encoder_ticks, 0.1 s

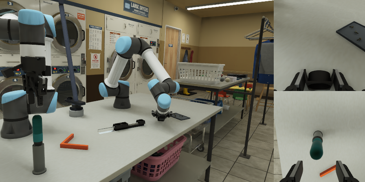R joints -31 -9 109 100 90 60, 491 -520 1032, 0 0 -100, -100 1 0, 56. L joints 13 36 97 86 124 -28, 512 318 794, -45 68 -58, 83 56 1, 45. Camera 1199 -854 1196, -60 78 -17, 79 62 4
1701,1950,3288,3189,3073,2730,56,2194,2453,3149,3030,3460,1726,45

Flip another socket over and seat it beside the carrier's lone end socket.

1701,1950,3288,3189,3073,2730,56,2194,2447,3147,3022,3460,1726,37
